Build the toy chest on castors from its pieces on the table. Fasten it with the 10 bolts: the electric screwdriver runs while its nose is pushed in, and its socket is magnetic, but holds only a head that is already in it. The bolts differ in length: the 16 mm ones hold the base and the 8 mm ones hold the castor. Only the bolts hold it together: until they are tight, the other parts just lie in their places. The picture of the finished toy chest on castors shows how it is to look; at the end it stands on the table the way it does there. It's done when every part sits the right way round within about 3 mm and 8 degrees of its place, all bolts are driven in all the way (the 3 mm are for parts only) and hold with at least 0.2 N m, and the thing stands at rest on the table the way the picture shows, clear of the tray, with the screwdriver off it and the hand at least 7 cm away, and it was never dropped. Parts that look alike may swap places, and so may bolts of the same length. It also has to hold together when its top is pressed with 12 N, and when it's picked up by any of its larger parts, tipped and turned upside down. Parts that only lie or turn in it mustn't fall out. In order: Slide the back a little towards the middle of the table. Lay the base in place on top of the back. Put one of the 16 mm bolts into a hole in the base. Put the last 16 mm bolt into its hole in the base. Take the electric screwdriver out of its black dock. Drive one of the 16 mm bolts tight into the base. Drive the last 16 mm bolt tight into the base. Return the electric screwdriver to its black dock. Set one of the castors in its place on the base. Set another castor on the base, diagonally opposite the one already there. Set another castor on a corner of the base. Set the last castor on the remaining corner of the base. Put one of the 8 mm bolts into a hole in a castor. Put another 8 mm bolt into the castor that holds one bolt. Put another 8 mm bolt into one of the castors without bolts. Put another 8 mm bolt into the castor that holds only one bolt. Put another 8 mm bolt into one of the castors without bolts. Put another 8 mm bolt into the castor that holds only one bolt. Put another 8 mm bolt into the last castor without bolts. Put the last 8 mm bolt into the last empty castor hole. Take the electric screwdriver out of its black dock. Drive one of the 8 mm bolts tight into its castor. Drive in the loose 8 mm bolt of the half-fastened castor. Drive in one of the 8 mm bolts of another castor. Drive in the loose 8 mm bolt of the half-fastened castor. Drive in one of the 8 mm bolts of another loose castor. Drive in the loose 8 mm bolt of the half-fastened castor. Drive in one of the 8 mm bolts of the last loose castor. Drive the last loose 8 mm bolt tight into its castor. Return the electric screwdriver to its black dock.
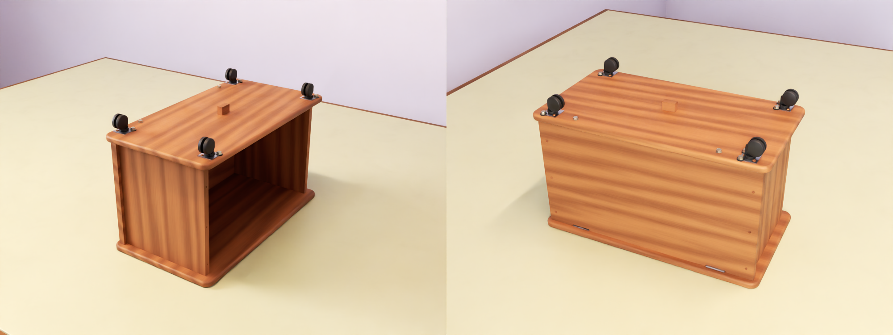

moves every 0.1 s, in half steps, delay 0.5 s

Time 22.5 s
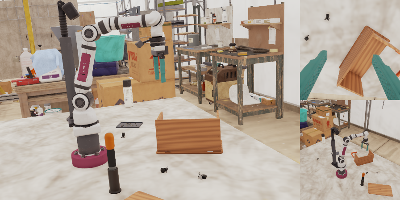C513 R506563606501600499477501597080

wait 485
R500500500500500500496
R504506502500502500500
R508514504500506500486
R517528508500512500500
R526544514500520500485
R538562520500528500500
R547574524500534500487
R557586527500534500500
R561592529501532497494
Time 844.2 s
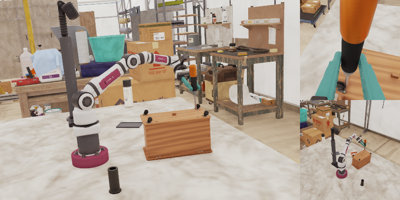C513 R549583645532546417406505466029

hold
hold
hold
hold
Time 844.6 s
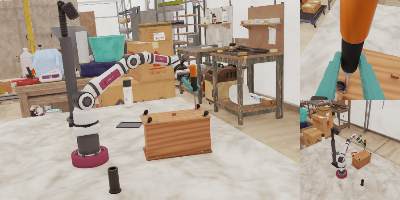C513 R549583645532546417406505466029

hold
hold
hold
hold
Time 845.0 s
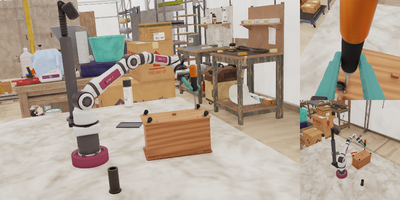C513 R549583645532546417406505466029

hold
hold
hold
hold
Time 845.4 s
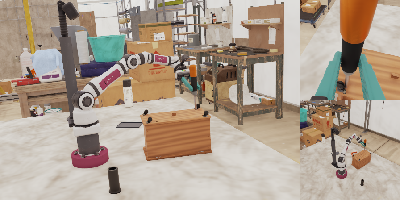C513 R549583645532546417406505466029

hold
hold
hold
hold
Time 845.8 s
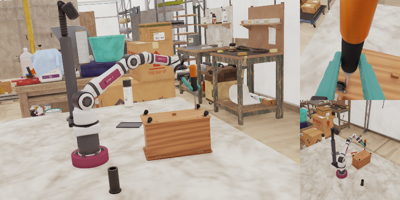C513 R549583645532546417406505466029

hold
hold
hold
hold
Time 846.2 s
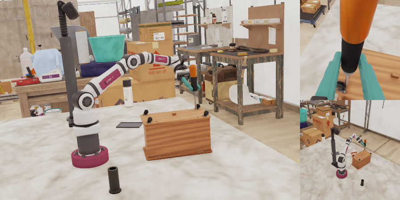C513 R549583645532546417406505466029

hold
hold
hold
hold
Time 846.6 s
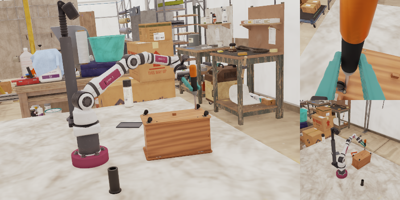C513 R549583645532546417406505466029

hold
hold
hold
hold
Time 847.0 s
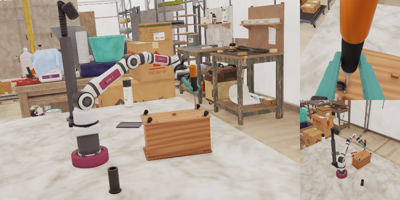C513 R549583645532546417406505466029

hold
hold
hold
hold
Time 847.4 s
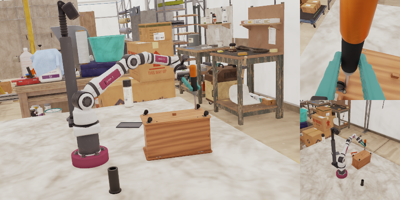C513 R549583645532546417406505466029

hold
hold
hold
hold
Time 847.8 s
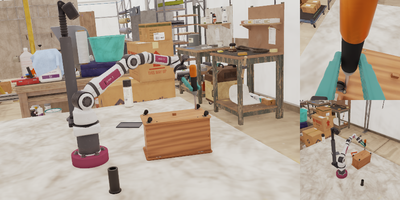C513 R549583645532546417406505466029

hold
hold
hold
hold
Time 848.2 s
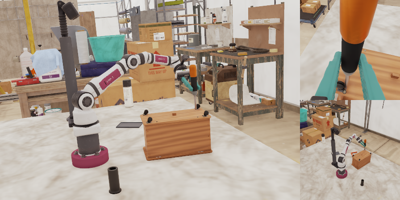C513 R549583645532546417406505466029

hold
hold
hold
hold
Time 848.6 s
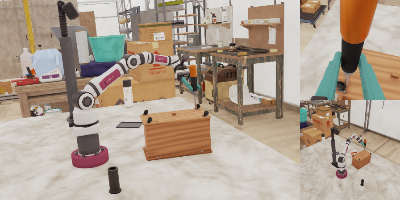C513 R549583645532546417406505466029

hold
hold
hold
hold
